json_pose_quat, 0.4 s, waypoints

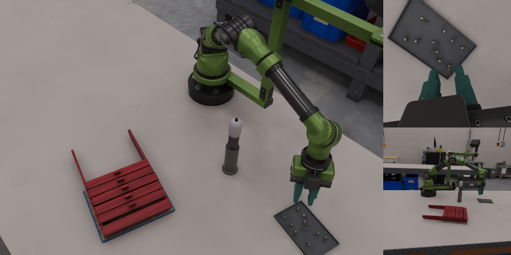R 176 524 77, 11 8 -99, 59 -81 -1, 25. Camera 744 731 910, -45 -51 -73, -75 67 0
{"arm": {"position": [0.176, 0.524, 0.077], "rotation": [0.023, -0.949, -0.307, -0.063], "gripper": 0.025}}

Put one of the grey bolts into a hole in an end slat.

{"arm": {"position": [0.180, 0.523, 0.057], "rotation": [0.010, -0.986, -0.154, -0.066], "gripper": 0.012}}
